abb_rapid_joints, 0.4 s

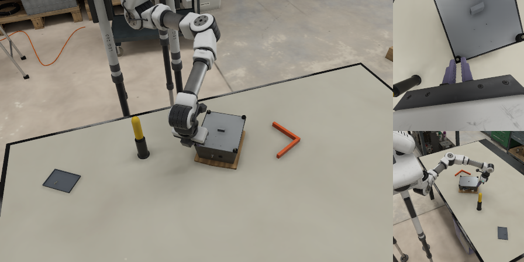R joints -36 99 109 75 77 99 5, 784 63 111, -32 26 -91, 65 76 -1, 13. Torso joints 638. Base. Camera 1525 -130 954, -67 18 -72, 30 95 -4
MoveAbsJ [-35.6,99.0,109.0,74.7,77.4,98.6,4.5], vmax, fine, tool0;
g_MoveTo 13.1;
Set_torso [638.5];
Set_base [0.0,0.0,0.0];

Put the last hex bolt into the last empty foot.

MoveAbsJ [-34.7,102.2,105.3,78.5,74.2,99.7,-0.2], vmax, fine, tool0;
